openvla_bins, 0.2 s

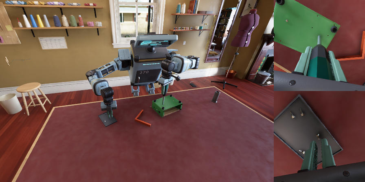R -207 192 958, 0 87 49, 98 -10 18, 10. L 210 5 941, 0 86 51, -74 34 -57, 31. Base. Camera 688, 0 -86 -51

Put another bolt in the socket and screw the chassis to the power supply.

128 130 130 128 127 127 23 128 126 127 128 128 128 35 128 128 128
